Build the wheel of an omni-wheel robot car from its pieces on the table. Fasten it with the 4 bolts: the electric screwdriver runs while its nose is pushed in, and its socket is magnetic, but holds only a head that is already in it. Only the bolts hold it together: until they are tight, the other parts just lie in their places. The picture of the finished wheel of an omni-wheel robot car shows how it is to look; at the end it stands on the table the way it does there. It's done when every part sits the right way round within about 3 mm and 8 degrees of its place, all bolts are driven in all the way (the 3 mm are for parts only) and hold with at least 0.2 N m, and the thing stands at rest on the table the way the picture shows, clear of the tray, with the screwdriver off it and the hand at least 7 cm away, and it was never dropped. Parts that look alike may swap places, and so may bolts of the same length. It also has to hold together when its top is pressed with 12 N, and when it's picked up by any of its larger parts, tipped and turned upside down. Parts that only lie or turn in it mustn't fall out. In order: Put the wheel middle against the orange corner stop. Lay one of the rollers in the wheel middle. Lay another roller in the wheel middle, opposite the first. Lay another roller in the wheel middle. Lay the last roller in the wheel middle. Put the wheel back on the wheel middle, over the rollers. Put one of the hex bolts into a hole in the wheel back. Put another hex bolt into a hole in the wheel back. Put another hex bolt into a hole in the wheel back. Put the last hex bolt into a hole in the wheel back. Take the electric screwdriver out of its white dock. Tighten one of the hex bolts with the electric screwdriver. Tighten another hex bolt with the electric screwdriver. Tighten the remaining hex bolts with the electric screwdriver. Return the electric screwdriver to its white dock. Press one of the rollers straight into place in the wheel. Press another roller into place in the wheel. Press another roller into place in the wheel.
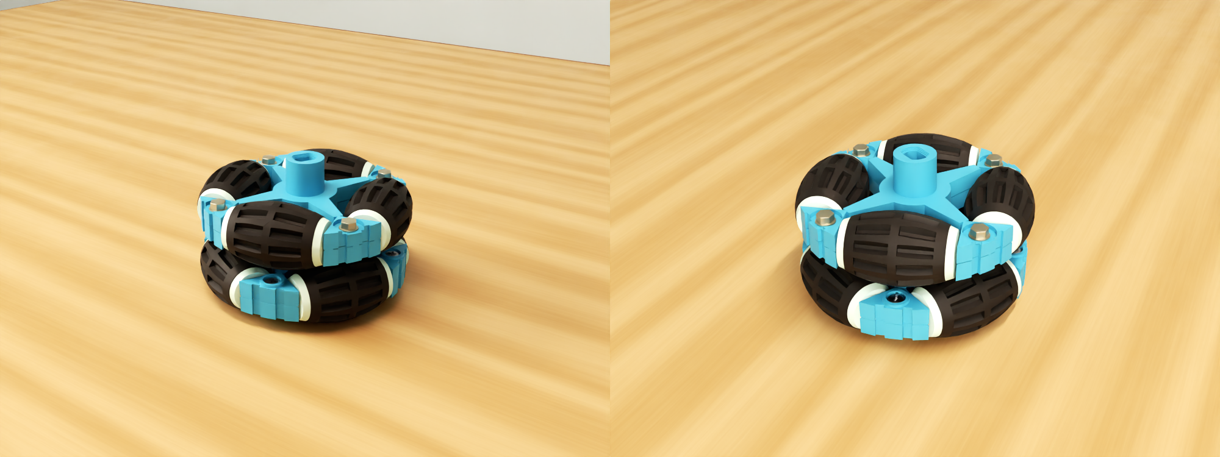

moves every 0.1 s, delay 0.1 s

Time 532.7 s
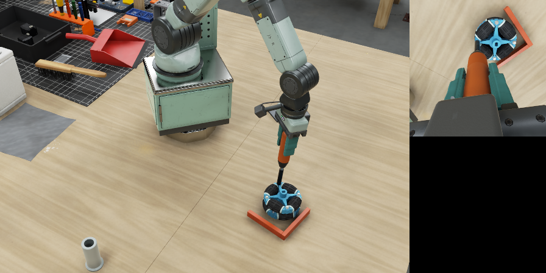C541 R554723486497600503528504404033e516606526

R502499486508500500500
R502500486508500500500
R502502486508500501500
R502504487509500501500
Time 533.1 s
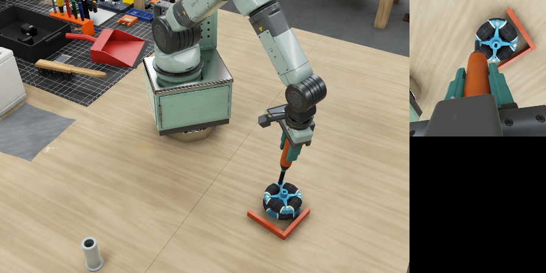C541 R555722481496599517528517406033e515612518

R501506487509500501500
R501507488509500501500
R501507489509500501500
R500507491508500501500
